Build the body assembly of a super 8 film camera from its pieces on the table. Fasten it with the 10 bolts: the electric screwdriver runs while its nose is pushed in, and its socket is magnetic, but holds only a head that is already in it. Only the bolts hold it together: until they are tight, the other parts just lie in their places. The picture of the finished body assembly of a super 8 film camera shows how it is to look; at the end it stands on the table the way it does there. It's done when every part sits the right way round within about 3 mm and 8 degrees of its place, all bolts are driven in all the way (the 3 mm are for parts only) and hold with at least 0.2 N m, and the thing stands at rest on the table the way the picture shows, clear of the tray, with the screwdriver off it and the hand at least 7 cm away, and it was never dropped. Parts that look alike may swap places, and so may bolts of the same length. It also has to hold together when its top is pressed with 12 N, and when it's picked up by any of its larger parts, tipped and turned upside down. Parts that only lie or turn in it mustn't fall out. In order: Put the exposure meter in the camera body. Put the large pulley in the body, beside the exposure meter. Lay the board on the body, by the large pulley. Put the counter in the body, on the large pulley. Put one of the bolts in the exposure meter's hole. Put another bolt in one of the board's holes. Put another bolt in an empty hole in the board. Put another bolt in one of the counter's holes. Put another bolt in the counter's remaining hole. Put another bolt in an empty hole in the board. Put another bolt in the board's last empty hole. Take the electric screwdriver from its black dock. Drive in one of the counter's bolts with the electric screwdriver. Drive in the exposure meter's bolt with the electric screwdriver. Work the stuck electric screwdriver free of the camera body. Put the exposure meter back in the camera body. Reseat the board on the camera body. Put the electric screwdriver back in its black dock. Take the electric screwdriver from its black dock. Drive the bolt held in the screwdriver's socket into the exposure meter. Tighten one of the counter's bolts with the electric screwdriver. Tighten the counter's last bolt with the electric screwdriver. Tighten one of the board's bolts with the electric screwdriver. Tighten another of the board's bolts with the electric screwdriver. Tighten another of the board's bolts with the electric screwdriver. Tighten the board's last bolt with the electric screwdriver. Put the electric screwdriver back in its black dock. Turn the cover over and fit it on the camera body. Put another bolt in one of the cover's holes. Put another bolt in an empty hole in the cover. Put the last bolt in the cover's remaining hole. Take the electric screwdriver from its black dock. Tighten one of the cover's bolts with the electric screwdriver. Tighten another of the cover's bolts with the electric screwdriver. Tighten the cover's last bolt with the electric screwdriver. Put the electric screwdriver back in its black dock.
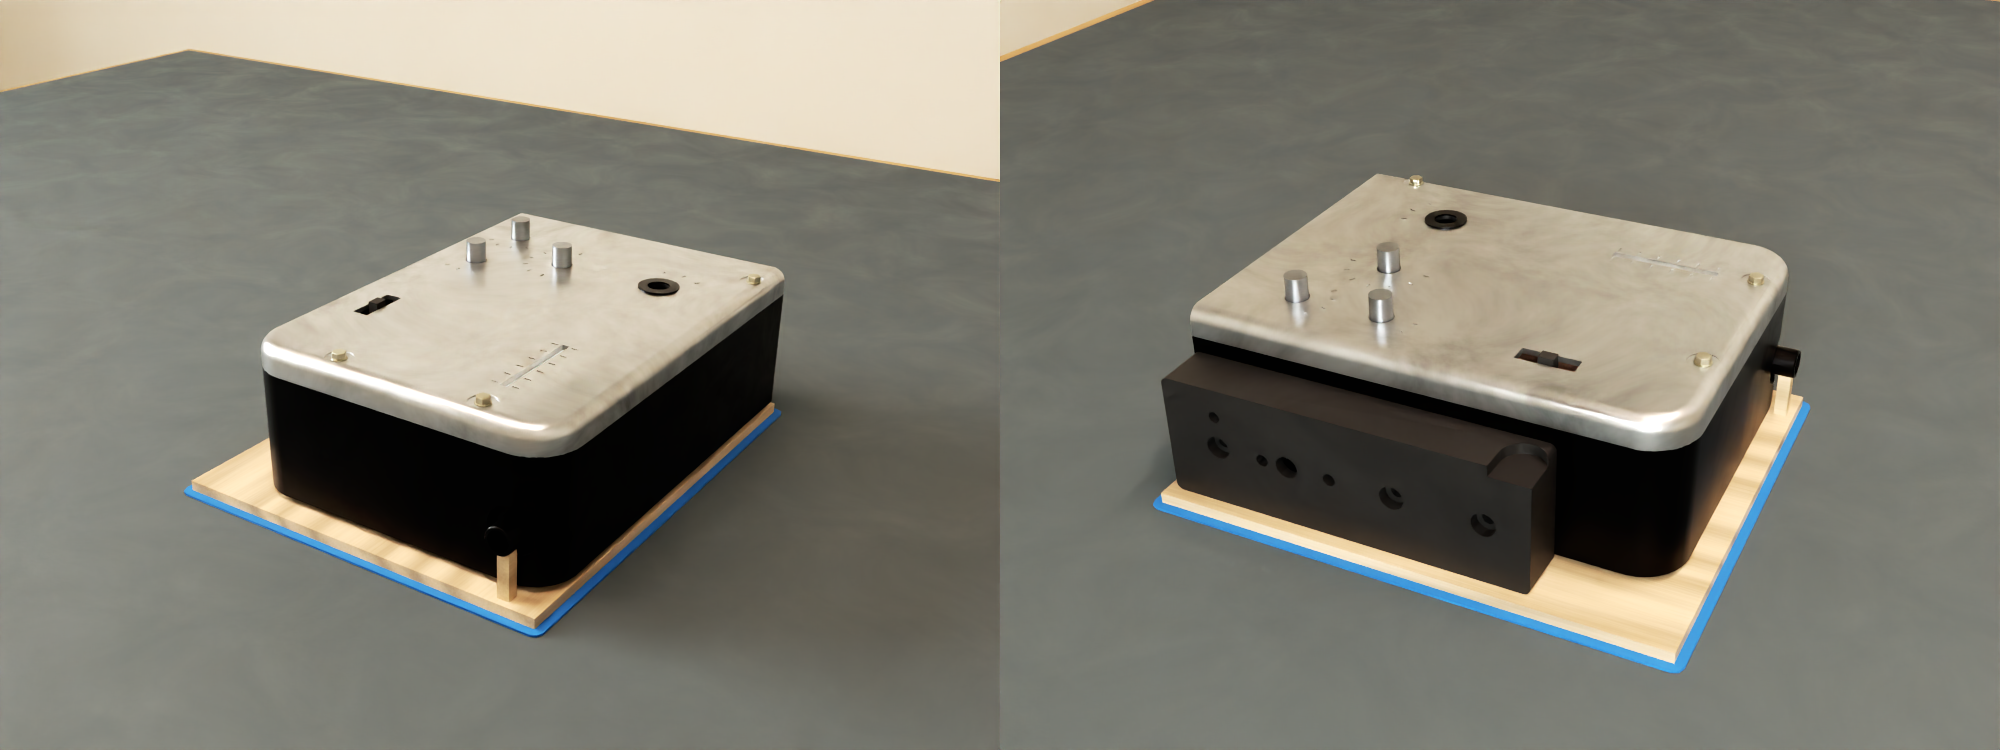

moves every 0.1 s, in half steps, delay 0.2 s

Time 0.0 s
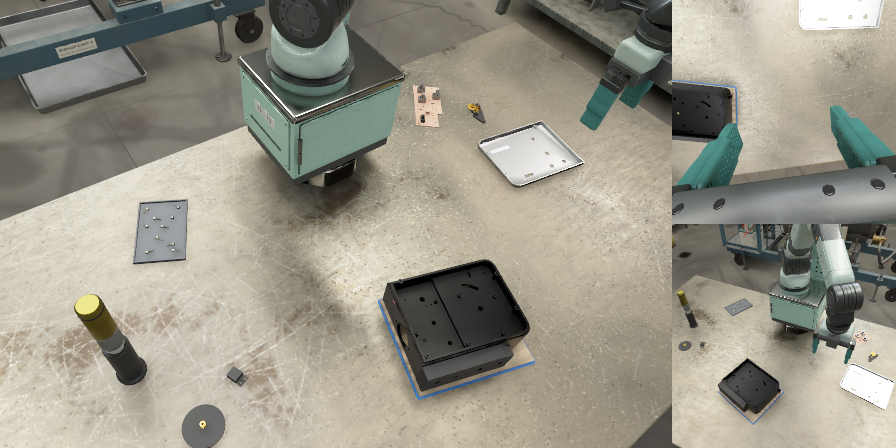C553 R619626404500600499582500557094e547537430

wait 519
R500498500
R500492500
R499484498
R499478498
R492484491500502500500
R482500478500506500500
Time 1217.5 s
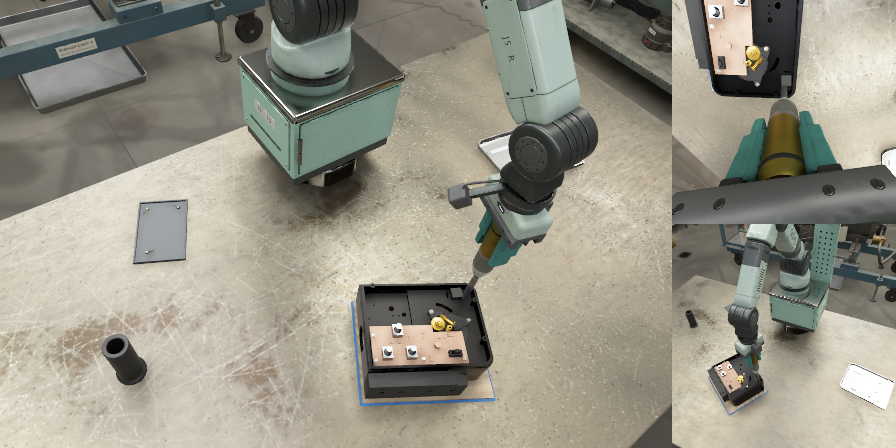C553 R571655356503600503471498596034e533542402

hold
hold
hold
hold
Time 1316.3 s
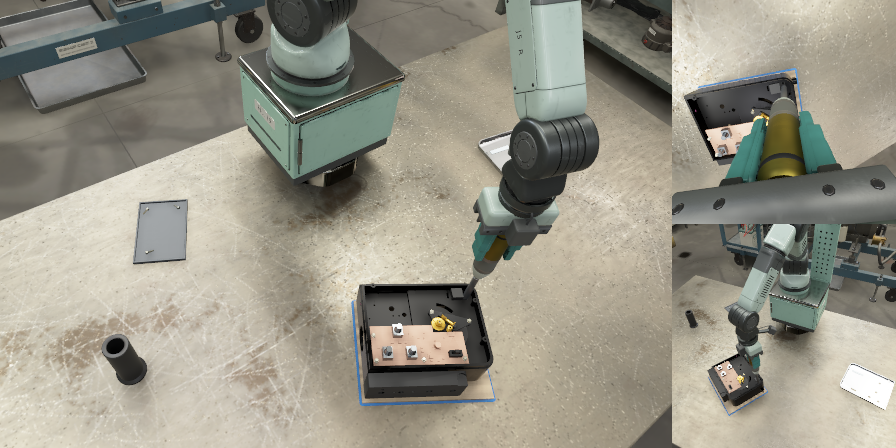C553 R571656355502600503600498506034e547545411

R501520502
hold
hold
hold
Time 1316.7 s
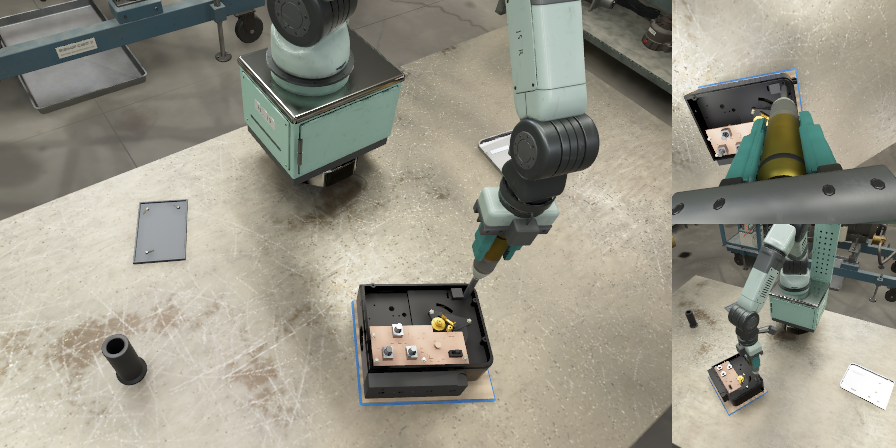C553 R571656355502600502600498506034e547545411

hold
hold
hold
hold
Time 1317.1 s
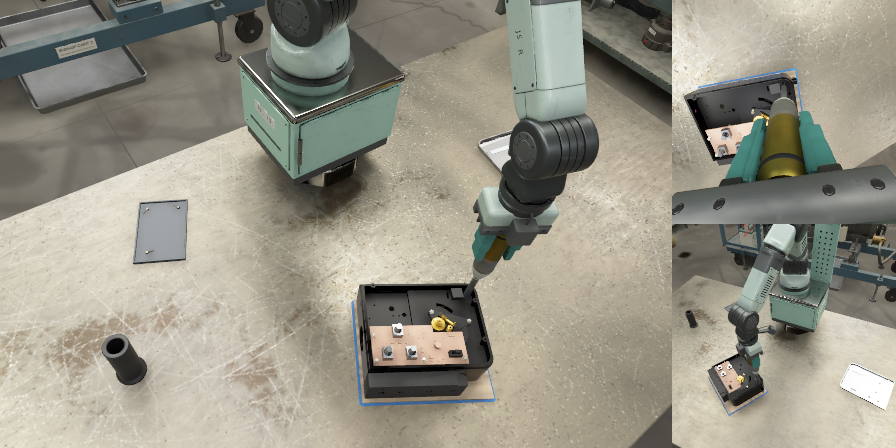C553 R571656355502600503600498506034e547545411

hold
hold
hold
hold
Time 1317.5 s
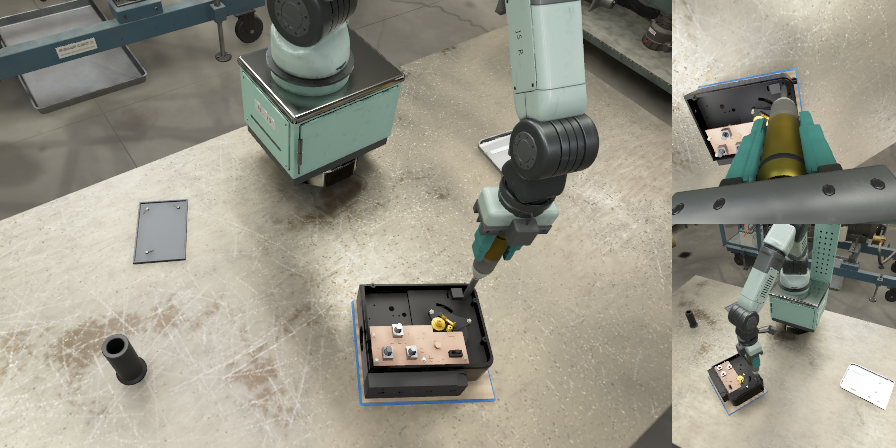C553 R571656355502600503600498506034e547545411

hold
hold
hold
hold
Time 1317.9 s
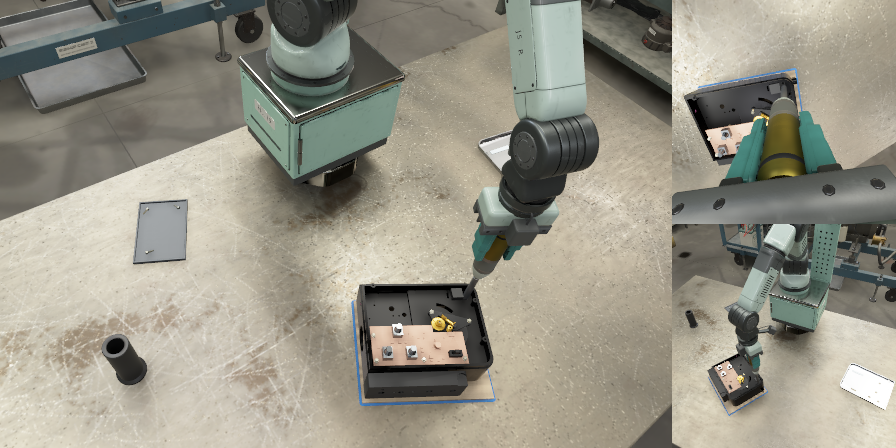C553 R571656355502600503600498506034e547545411

hold
hold
hold
hold
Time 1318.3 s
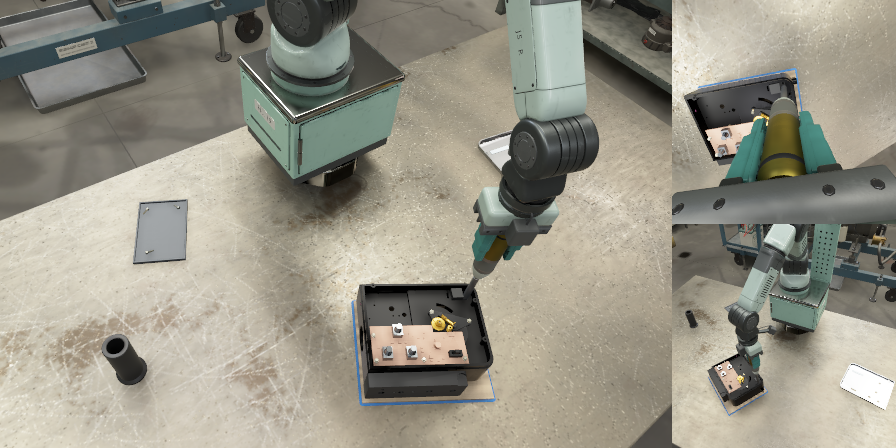C553 R571656355502600503600498506034e547545411

hold
hold
hold
hold
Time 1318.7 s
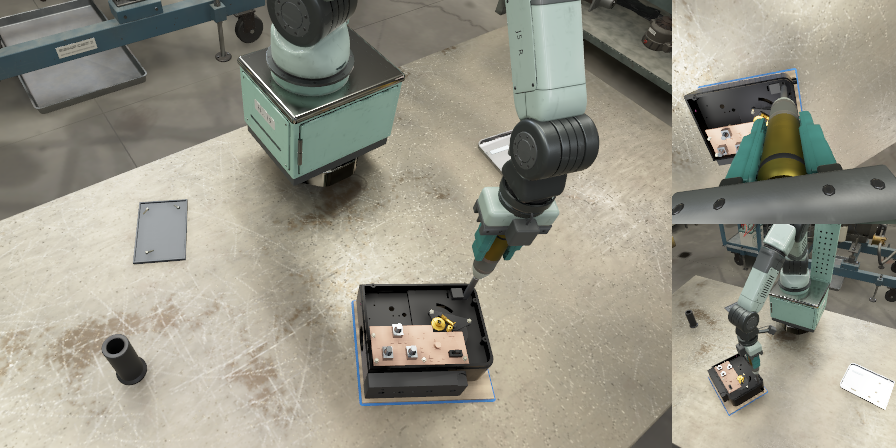C553 R571656355502600503600498506034e547545411

hold
hold
hold
hold
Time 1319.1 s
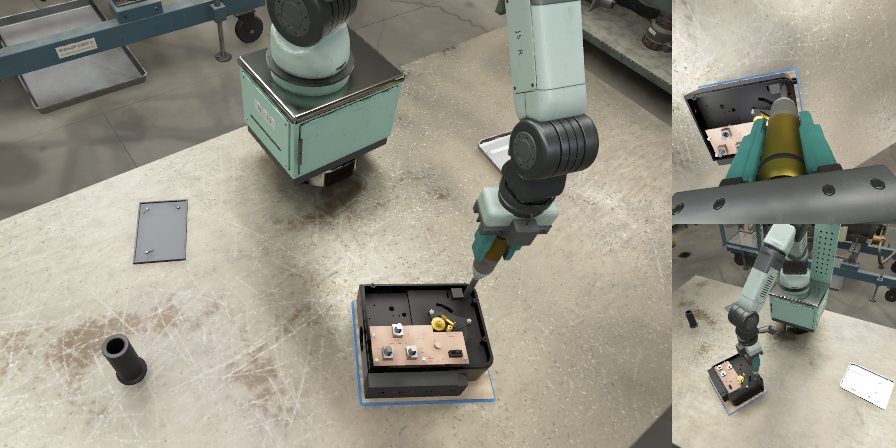C553 R571656355502600503600498506034e547545411

hold
hold
hold
hold
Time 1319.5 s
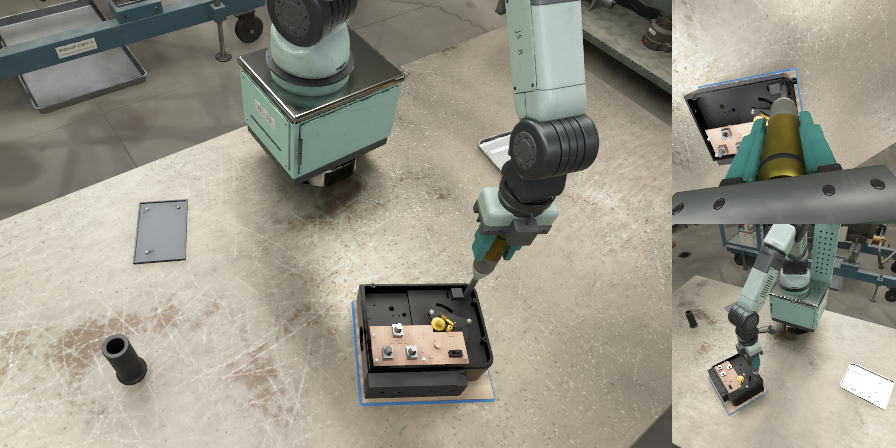C553 R571656355502600503600498506034e547545411

hold
hold
hold
hold
